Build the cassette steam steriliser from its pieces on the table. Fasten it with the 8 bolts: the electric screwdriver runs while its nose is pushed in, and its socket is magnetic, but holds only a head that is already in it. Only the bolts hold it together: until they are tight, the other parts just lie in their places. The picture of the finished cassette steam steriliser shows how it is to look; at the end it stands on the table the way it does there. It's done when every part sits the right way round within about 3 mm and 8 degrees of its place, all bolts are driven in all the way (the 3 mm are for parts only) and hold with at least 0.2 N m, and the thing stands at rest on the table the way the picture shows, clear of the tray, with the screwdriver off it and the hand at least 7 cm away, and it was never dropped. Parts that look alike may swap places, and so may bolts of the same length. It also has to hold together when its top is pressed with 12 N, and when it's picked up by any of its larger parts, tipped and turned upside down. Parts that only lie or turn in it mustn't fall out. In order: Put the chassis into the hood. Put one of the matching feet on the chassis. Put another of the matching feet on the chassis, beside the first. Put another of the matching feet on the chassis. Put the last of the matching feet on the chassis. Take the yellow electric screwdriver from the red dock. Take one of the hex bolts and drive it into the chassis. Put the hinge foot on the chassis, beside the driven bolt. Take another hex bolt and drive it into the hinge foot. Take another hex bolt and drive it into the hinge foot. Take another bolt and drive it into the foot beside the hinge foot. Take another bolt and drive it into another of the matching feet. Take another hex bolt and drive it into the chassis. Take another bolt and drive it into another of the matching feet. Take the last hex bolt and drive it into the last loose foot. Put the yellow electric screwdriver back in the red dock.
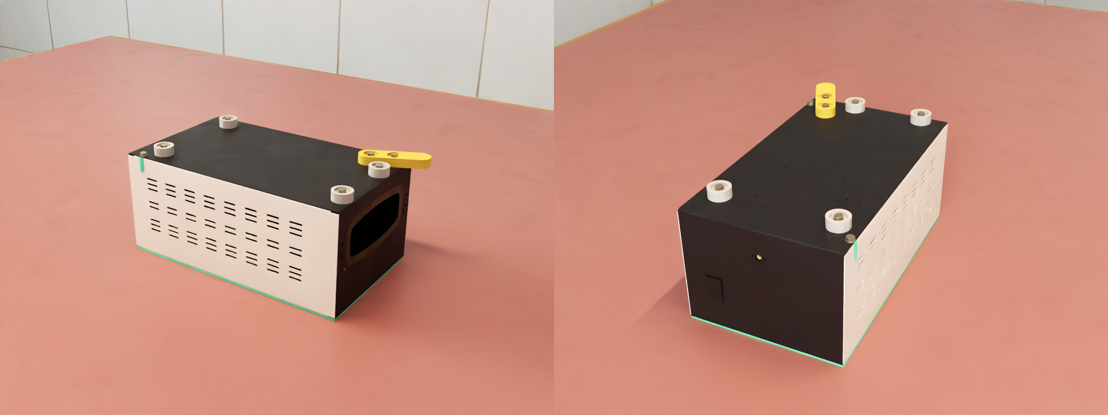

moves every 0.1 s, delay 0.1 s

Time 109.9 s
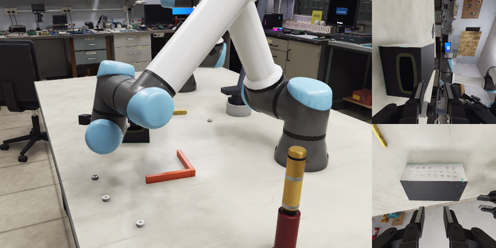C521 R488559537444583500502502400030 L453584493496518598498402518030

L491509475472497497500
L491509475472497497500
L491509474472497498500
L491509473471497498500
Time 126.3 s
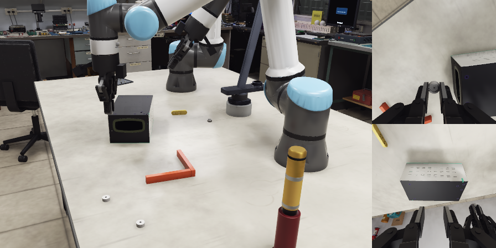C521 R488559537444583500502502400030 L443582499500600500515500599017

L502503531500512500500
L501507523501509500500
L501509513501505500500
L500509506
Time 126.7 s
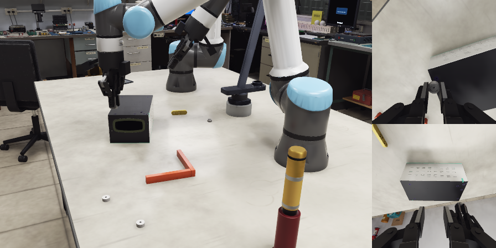C521 R488559537444583500502502400030 L444584511500600500531500595017

L500507501
L500506500
hold
hold
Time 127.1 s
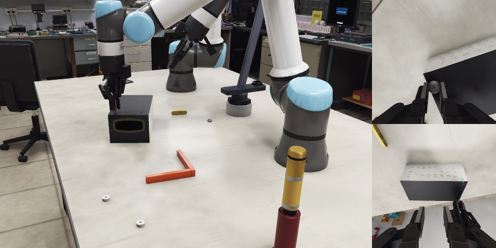C521 R488559537444583500502502400030 L444587512500600500532500595017

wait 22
L500501500
L500502499
L500504499
L500504499
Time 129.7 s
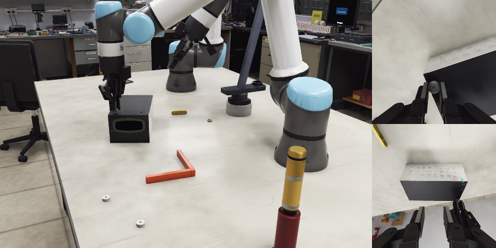C521 R488559537444583500502502400030 L444587512500600500532500595017

L500503500
L500502500
hold
hold
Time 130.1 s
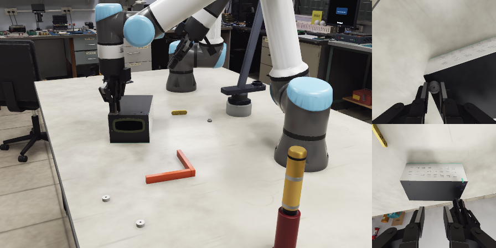C521 R488559537444583500502502400030 L444589512500600500532500595017

L500500500
hold
hold
L500500500500500500514
L500500500500500500508
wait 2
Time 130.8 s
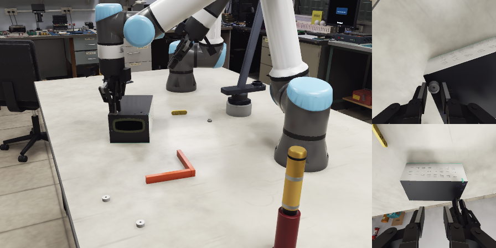C521 R488559537444583500502502400030 L444589512500600500532500595025

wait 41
R500501500
R501504504500499499500 L500497500
R501508509500498497500 L500494500
R502514517501497493500 L500491497500499500500
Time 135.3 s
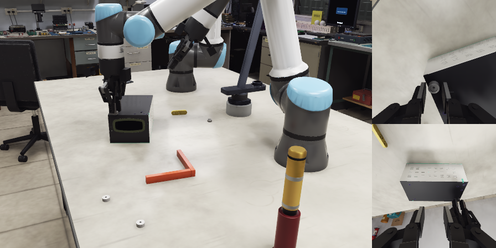C521 R488560537445583500503502400030 L444588512500600500532500595025

R503520524501497490500 L500490492500498500505
R504526532501496488500 L501491484500496500500
R504531539502494486500 L503493476500494500500
R505534542502494484500 L504497466500492500500
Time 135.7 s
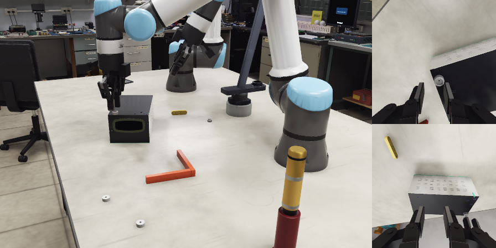C521 R489568547456590499508502400030 L444584508500600500528500596029

R505535543502494483500 L504502457500490500500
R505534543503494483500 L504506452500488500500
R505532541503494484500 L505507451500488499500
R504528536502495486500 L505508450499488499500
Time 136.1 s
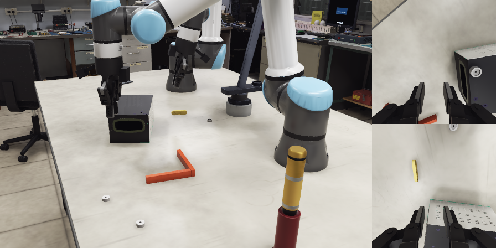C521 R491583566479598499518503402030 L446585491499600501514499599030

R504524530502496488500 L505509448499487500500
R503516521501497492500 L505509449499488500500
R502511514501498495500 L505508449499488500500
R500505507 L504509450499488500500
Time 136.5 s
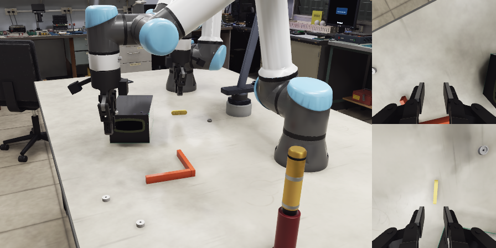C521 R493593578496600500524501403030 L448588471500600501497499600030

R500502502501500499500 L504509450500487500500
R500500500 L505509450500487500500
L505509451499488500500
L505507458499490500500
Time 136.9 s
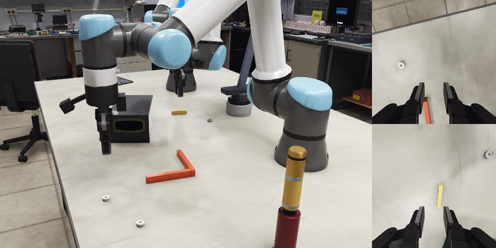C521 R493595581500600501525501403030 L450592449500600501479499598030

L504506466499492500500
L502504475499494500500
L501503484499496499500
L501501493
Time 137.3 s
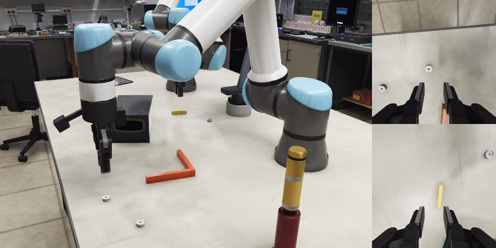C521 R493595581500600501525501403030 L452595432499600501465499594030

L501501498
hold
hold
hold
hold
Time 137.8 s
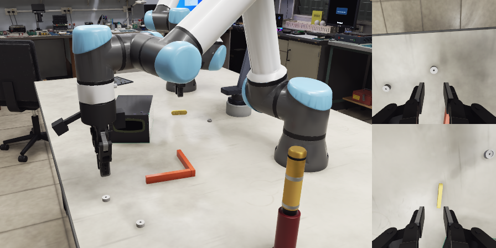C521 R493595581499600501525501403030 L453595429500600500463500593030

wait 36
L500500500501500499500
L500501500502500497500
L499502499503499493500
L499504499505499488500
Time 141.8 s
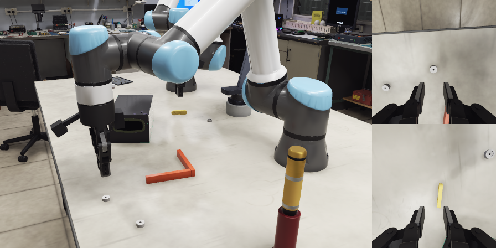C521 R493595581499600501525501403030 L453596429504600502463500593030

L500506500507498484500
L500507500509498479500
L500507500510498476500
L500509500511498476500
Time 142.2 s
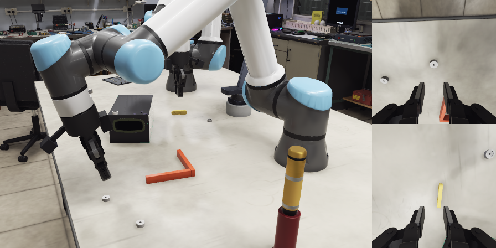C521 R493595581499600501525501403030 L452598429529595513460500592030

L500510500510498478500
L500513499508499482500
L500516500506499487500
L500516500503499492500
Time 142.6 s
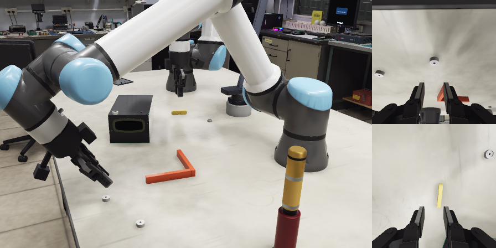C521 R493595581499600501525501403030 L453602429552582524458500591030

L499514500501500496500
L500510500
L500507500
hold
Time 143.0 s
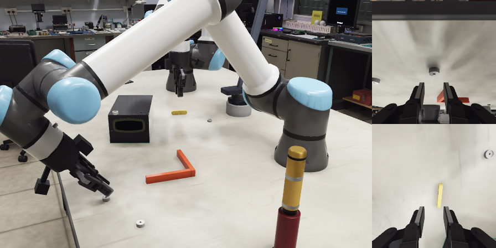C521 R493595581499600501525501403030 L453608429558577527458500591030

hold
hold
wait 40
L500502500
L500505500
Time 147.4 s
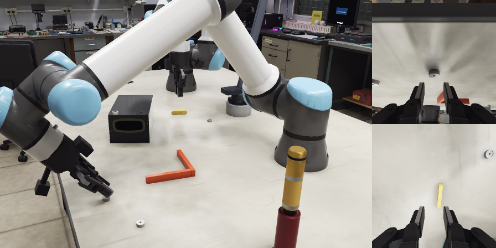C521 R493595581499600501525501403030 L452609429558577527458500591030

L500507500
L500507500
L500506500
L500504500
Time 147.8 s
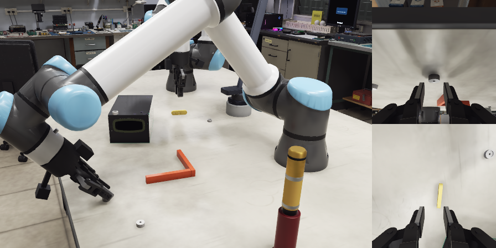C521 R493595581499600501525501403030 L452611429558577527458500591030

hold
hold
L500500500501500500470
hold
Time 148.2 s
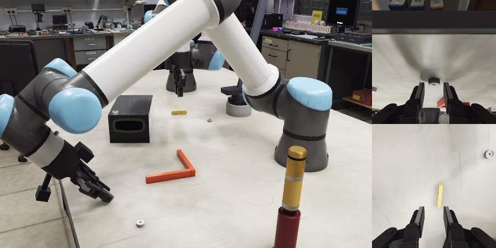C521 R493595581499600501525501403030 L452612429558577527458500591030

hold
hold
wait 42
R500499500500500500505 L500500500
R497497498499499499500 L500498500
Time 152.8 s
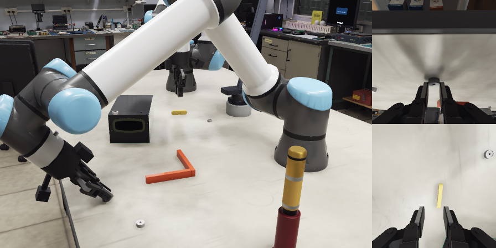C521 R493595581499600501525501403030 L452612429558577527458499591017

R493495495497498498500 L500494500
R488490490494496495497 L500488503500500501500
R483485485491495493500 L500483506500501504500
R478479481488493491500 L500478513500503508500
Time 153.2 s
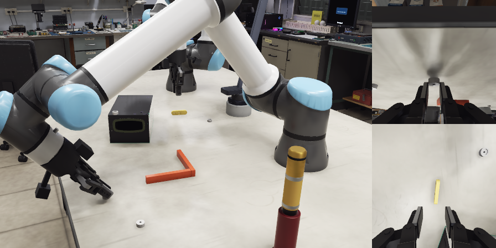C521 R490593579503600496528496404031 L453609429557577528458499591017

R474474477486491489500 L500475520500505513500
R470471473484490488500 L500473529501507518500
R468470471484490488500 L501472536501508523500
R467471472484490488500 L502472540501508525500
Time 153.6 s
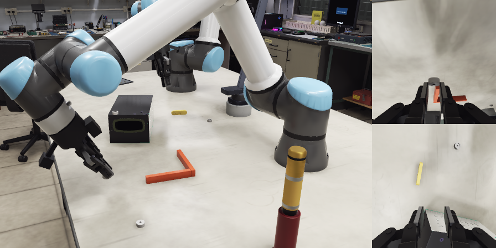C521 R481584570518597481536476410032 L453601436547584525463493593017

R468471473483490488500 L501472541501508526500
R468471472483490487500 L501471543502509527500
R468470472483490487500 L500471543502509527500
R468470473483489487500 L500472543502509527500
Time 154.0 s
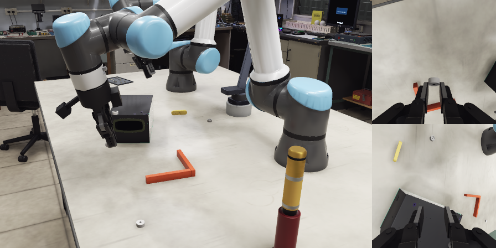C521 R466569557542582461542445428032 L453587455513597522483480597017

R468470473484489487500 L501472543502509527500
R468471473484490487500 L502472543502509527500
R468472474483490487500 L501472543502509526500
R469472474483489486500 L501471543502509527500
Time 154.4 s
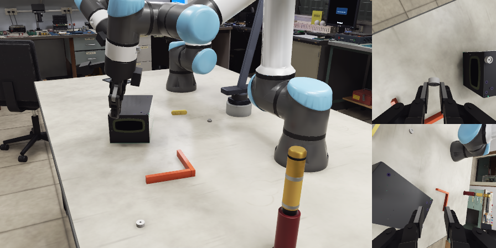C521 R452556545562562452539422450032 L453575474477594524506477597017

R471473474485489487500 L501472542502509526500
R476476474486491488500 L502471543502510527500
R484482477488492489500 L501472542502510527500
R494489481491494492500 L501472542502510526500
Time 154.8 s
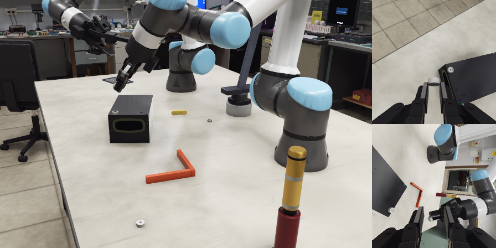C521 R440545535576541450531409473032 L454564490450582529525481595017

R502495483494495494500 L500472542503510526500
R509499487497497496500 L501474537503509523500
R512503491 L501479531502507519500
R511502494 L500484523502505514500
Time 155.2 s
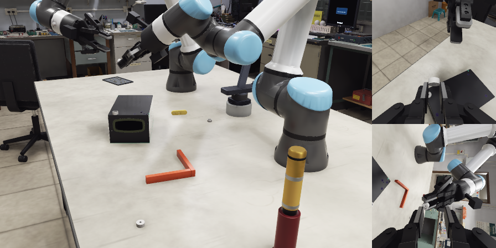C521 R438540527583527452523404486032 L454552508428558539543492590017

R507502496 L499490515502504510500
L499496507501503506500
R502501500 L499499502
hold
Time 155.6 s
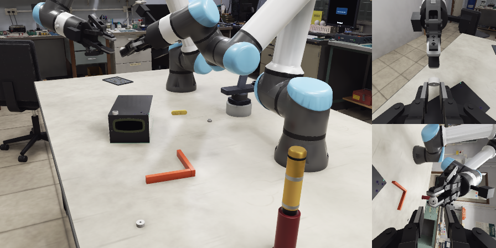C521 R442541525584526452522403486032 L455546517421543545550500587017

hold
hold
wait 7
R501500499
R503501498
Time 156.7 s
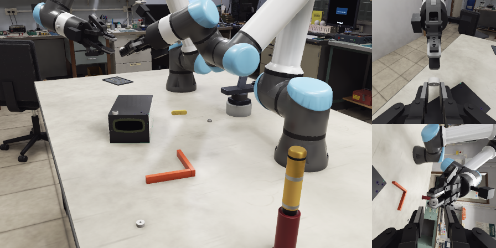C521 R442541525584526452522403486032 L455545517421542545550500586017

R506502497
R508503495499500500500
R509503494
R509504494499501501500
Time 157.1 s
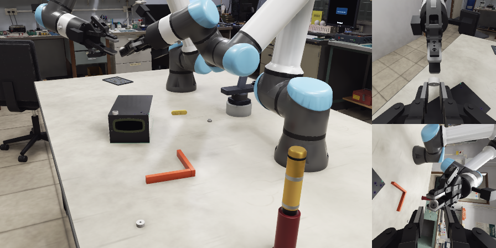C521 R444542524584526453522403486032 L455545517421542545550500587017

R509503495
R507502496
R505501497
R503501498
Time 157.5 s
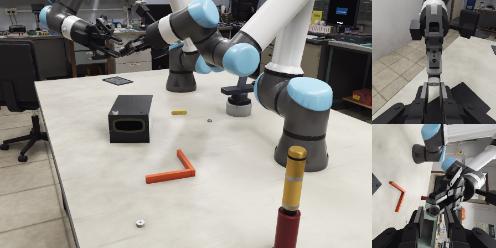C521 R448543521584526452523403487032 L455545517421542545550500587017

hold
hold
R500500500500500500468
hold
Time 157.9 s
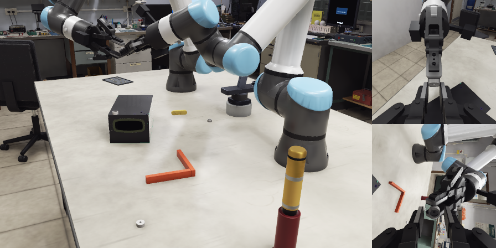C521 R449544521584526452523403487032 L455545517421542545550500587017

hold
hold
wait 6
L499500500500500500515
L499500500500500500513
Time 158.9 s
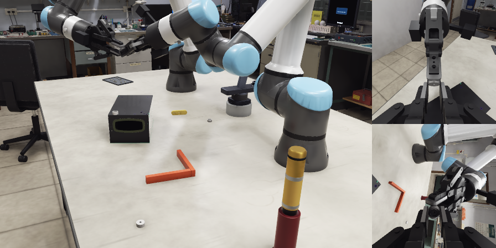C521 R449544521584526452523403487017 L455545517421542545550500587017

L500500500
hold
hold
hold
